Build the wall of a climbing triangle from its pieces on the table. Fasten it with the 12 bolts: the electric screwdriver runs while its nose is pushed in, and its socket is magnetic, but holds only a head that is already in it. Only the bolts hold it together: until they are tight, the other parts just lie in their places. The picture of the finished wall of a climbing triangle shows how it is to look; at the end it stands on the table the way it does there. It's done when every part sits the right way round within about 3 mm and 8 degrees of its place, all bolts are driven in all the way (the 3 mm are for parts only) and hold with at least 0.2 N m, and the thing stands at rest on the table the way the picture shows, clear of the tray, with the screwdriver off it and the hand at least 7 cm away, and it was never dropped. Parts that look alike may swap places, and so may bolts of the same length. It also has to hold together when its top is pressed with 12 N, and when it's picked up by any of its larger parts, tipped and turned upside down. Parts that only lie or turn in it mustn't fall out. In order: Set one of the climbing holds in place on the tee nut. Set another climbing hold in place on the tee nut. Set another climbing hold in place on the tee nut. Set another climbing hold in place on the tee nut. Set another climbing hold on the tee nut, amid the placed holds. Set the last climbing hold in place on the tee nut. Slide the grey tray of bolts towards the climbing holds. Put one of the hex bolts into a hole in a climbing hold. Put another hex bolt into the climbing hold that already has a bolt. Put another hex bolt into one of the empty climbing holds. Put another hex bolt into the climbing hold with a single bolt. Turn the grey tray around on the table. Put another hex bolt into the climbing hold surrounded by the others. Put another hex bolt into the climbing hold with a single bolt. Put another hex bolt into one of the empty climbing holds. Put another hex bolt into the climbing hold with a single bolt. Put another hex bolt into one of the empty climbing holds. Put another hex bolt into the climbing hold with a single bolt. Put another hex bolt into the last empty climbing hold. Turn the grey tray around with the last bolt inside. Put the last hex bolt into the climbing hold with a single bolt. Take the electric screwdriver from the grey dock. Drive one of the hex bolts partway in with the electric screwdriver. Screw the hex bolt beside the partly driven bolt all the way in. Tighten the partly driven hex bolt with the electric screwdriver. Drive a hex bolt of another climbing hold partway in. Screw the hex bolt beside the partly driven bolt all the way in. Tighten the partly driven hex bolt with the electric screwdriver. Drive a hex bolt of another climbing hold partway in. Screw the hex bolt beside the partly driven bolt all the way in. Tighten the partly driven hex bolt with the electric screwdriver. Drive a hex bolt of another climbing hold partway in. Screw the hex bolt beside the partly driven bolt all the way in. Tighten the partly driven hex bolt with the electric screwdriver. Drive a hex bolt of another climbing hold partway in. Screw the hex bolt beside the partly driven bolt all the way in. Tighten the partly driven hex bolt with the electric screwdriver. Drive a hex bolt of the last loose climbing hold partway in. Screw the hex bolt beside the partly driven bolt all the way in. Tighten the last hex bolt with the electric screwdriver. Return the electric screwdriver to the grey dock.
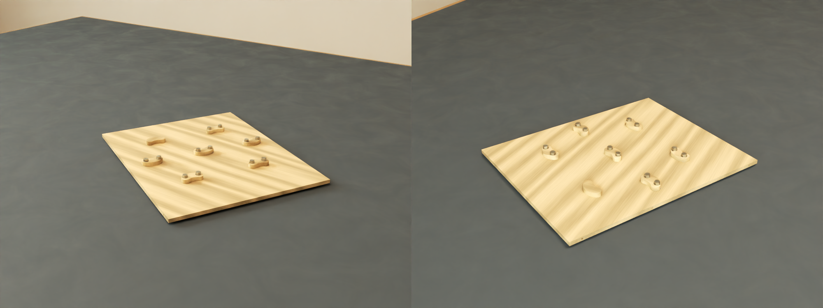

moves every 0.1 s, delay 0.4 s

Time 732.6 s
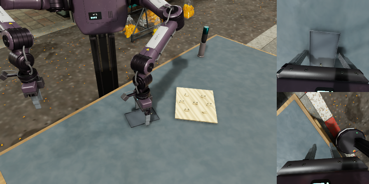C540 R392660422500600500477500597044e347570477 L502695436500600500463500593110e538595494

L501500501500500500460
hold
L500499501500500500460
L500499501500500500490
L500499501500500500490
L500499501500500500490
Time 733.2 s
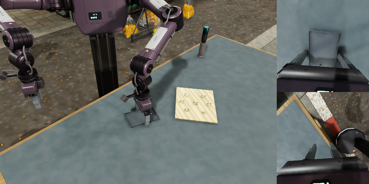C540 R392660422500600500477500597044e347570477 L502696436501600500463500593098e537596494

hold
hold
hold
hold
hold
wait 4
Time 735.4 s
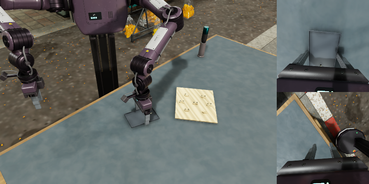C540 R392660421500600500477500597044e347570477 L502695436500600501457499590096e537596494

L500495501499474500500
L500497502500474500500
L501497501500474500500
L500496501500474500500
L500496502500474500500
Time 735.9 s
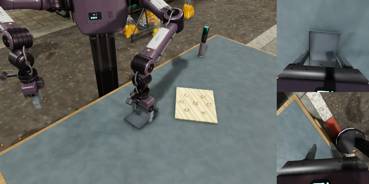C540 R392660422500600500477500597044e346570477 L502694436500600500423500564096e539598495

L500497502500475500500
L500497501499474500500
L501497501499474500500
L501496502500474500500e497501499
L501496502500474500500e496496497
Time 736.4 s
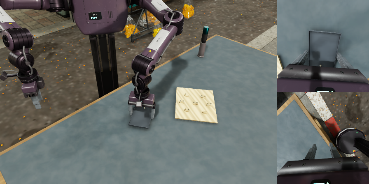C540 R392660422500600500477500597044e346570477 L502694436500600501402500519096e539601496

L500497501500474500500
L500497501500474500500
L500497502500474500500e498502499
L501497502499474500500e499496498
L501496502499474500500
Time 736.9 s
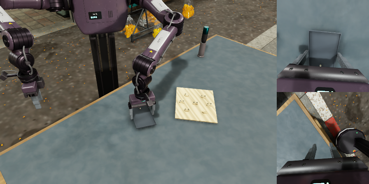C540 R392660422500600500477500597044e347569477 L502694436500600501405500468096e539602496

L501495501500474500500
L501496502500474500500e497501498
L500496501500474500500e497496497
L500496501500474500500
L500496501500474500500
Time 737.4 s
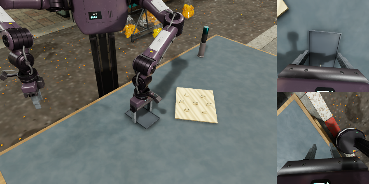C540 R392660422500600500477500597044e347569477 L502694436500600500433500426096e539603496

L500497502500474500500e498501499
L501498503500474500500e499497498
L501497502499474500500
L501496501499474500500
L500496502500474500500e496500499
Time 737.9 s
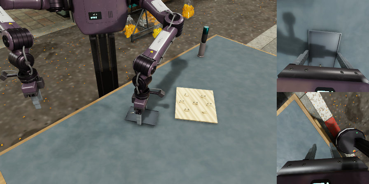C540 R392660422500600500477500597044e346569477 L502694436500600501478501402096e539603496

L499496502500474500500e496495497
L499496502500474501500
L500496502500474500500e497501499
L501496501500474500500e497496497
L501496502500474500500
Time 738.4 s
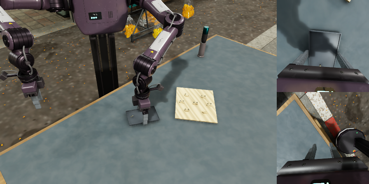C540 R392660422500600500477500597044e346570477 L502694437500600500529500404096e539604497

L501496502500474500500
L500495501500474500500e497501499
L500496502500474500500e496496497
L500496501500474500500e497496497
L500496501500475500500
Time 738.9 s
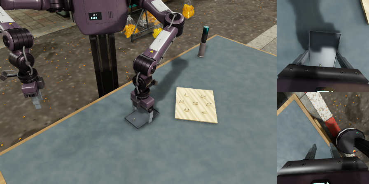C540 R392660422500600500477500597044e346570477 L502694437500600500572500430096e539603496

L501496501500475500500e497499498
L501495501499477500500e497495498
L500496502499480500500
L500498502500484500500
L501499502500489500500
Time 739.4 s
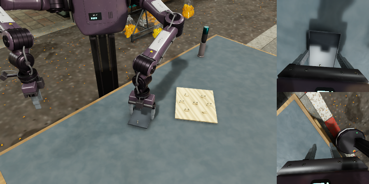C540 R392660422500600500477500597044e346570477 L502694437500600501596500474096e539603496

L500500501500494500500
L500501501500497500500
hold
hold
hold
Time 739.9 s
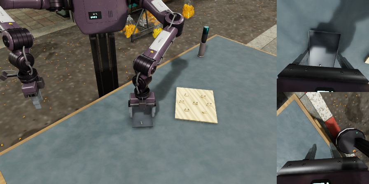C540 R392660422500600500477500597044e347569477 L502694437500600500600500505096e539603497

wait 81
L500499502500500500514
hold
hold
hold
hold
L501495501e499494497
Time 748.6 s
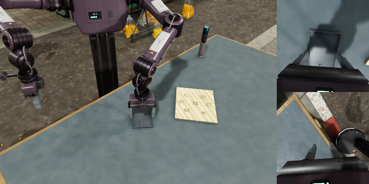C540 R392660422500600500477500597044e347569477 L502695436500600500600500506096e539604497

L501488501
L501478501e502481497
L501470502e503472497
L502472502e502473497
L501480503500500500500e501479498
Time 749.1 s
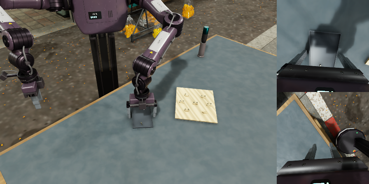C540 R392660422500600500477500597044e347570477 L502694436500600500600500506110e539602496

Re503498497 L501494503e498487498
L501508502e495495497
Re503495495 L501517501
L502520502
L500516501
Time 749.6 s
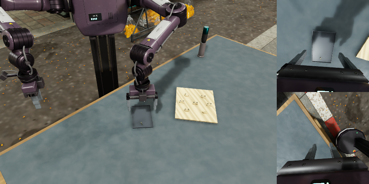C540 R392660422500600500477500597044e347571477 L502682437500600500600500506110e541590495

L500515502
L500507501
L501502501
hold
hold
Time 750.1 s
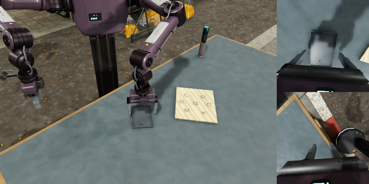C540 R392660422500600500477500597044e347570477 L502691437500600500600500506110e539592494

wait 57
L500502501
L500505501
L500507501
L499507502
L499504502
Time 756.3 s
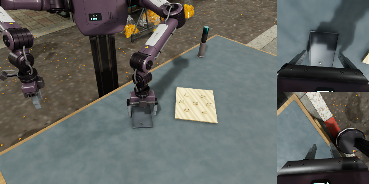C540 R392660422500600500477500597044e347570477 L502692437500600500600500506110e539592494

hold
hold
L501499502500500500460
L501499501500500500460
L501499501500500500460
